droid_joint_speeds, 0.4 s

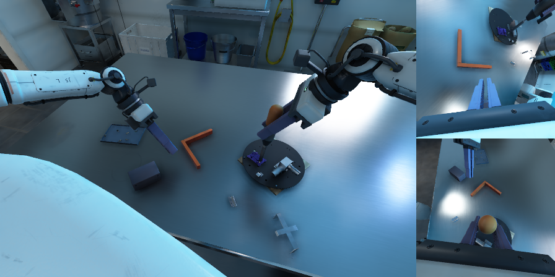R joints 95 4 -102 59 -57 62 132, 541 115 944, -5 50 -87, 100 9 0, 34. L joints 57 82 -77 93 -57 63 -20, 407 357 835, 8 -59 -80, -30 -79 54, 10. Torso joints 352. Base. Head 33 48. Camera 137 43 1320, 57 37 -74, 54 -84 0

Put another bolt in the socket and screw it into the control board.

[-0.03, 0.00, -0.01, 0.00, -0.01, -0.03, -0.01, 1.00, 0.10, 0.03, 0.03, -0.38, -0.18, 0.35, 0.96, 0.92, 0.000, 0.000, 0.000, 0.000, 0.00, 0.00]
